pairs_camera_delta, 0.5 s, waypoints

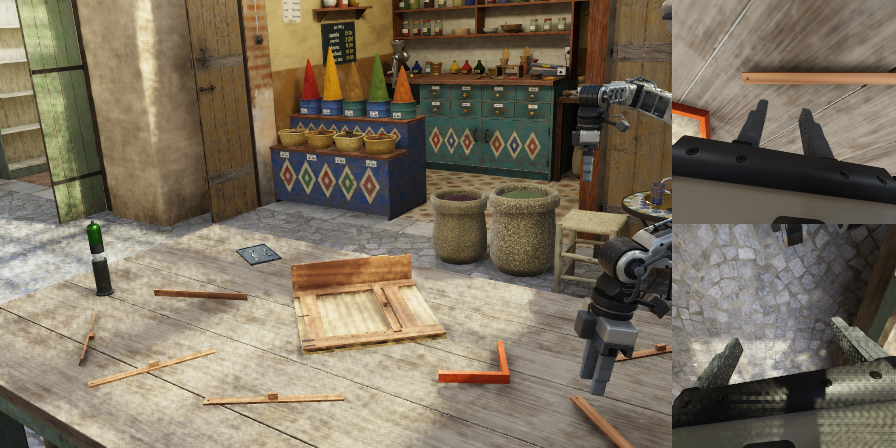R 698 -143 1803, 6 95 30, -37 30 -88, 110. L 417 253 1059, -12 95 30, -3 30 -95, 40. Base. Camera 677, -6 -95 -30

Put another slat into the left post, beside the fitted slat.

R: position x=+0 y=+1 z=+0 rotation rx=+0.0 ry=+0.0 rz=+0.0 | L: position x=+31 y=+42 z=-51 rotation rx=-0.9 ry=-13.7 rz=-2.7 | base forward=+0 left=+0 turn_left=+0.0
